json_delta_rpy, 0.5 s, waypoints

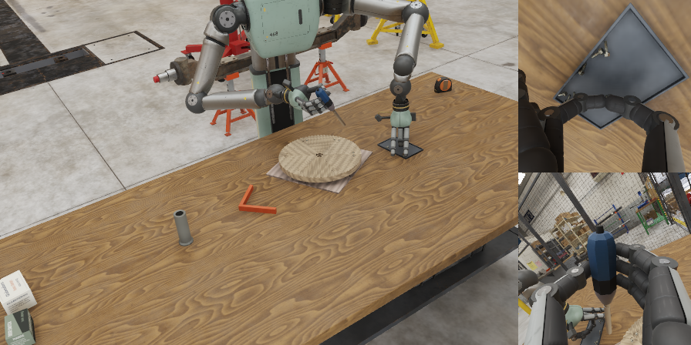R 565 -16 1038, 86 49 16, 50 -71 -50, 25, tips 0 -23 145, 23 19 147, 0 19 146, -23 19 146. L 575 292 777, 13 -1 -99, -82 56 -11, 0, tips 0 9 128, 23 -95 135, 0 -5 130, -23 -93 137. Base. Camera 2112 -591 1801, -83 17 -53, 27 96 -11

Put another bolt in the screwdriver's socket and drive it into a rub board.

{"right": {"position": {"x": -0.1, "y": -0.1, "z": 0.4}, "rotation": {"roll": 0.1, "pitch": 0.0, "yaw": 0.0}, "grip": 0.08, "thumb": {"thumb_x": 0.0, "thumb_y": 31.3, "thumb_z": -14.2}, "index": {"index_x": 0.0, "index_y": -16.1, "index_z": -5.2}, "middle": {"middle_x": 0.0, "middle_y": -18.9, "middle_z": -7.1}, "ring": {"ring_x": 0.0, "ring_y": -18.9, "ring_z": -7.5}}, "left": {"position": {"x": 0.5, "y": -0.5, "z": 13.3}, "thumb": {"thumb_x": 0.0, "thumb_y": -7.0, "thumb_z": -3.9}, "index": {"index_x": 0.0, "index_y": 12.5, "index_z": 7.7}, "middle": {"middle_x": 0.0, "middle_y": 10.3, "middle_z": -5.8}, "ring": {"ring_x": 0.0, "ring_y": 2.0, "ring_z": 1.8}}, "base": {"forward": 0.0, "left": -0.1, "turn_left": 0.0}}
